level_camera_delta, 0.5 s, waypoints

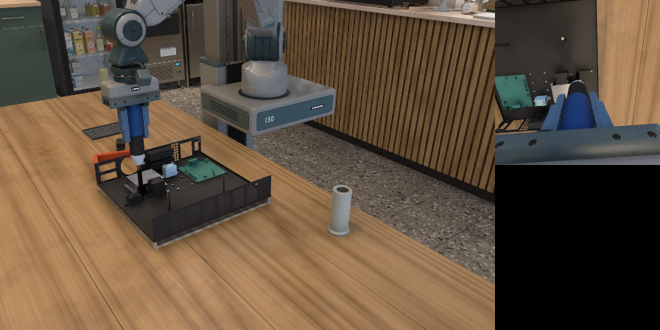R -244 362 908, -1 100 -1, -79 -1 -61, 33. Base. Camera 1304, 0 43 90, 100 0 0

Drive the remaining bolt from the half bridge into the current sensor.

R501486502500500500490 B500500500
